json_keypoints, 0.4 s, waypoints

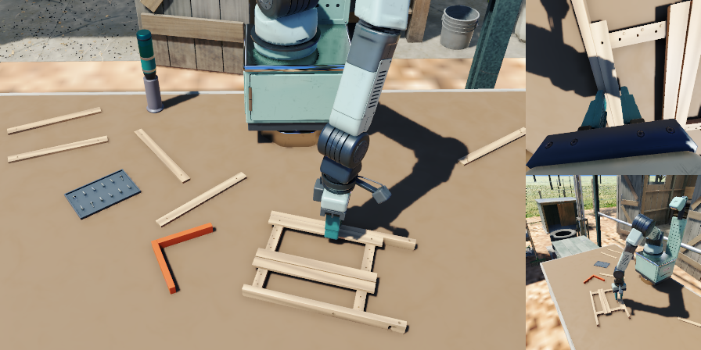R 399 60 35, 0 0 -100, 96 -28 0, 27. Camera 1209 -91 915, -74 0 -67, 1 100 0
{"arm": {"points": [399.4, 60.0, 155.5, 376.8, 66.3, 35.4, 422.2, 52.9, 35.5]}}

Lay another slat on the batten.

{"arm": {"points": [398.5, 58.9, 159.5, 372.0, 66.1, 39.5, 425.2, 51.0, 39.6]}}
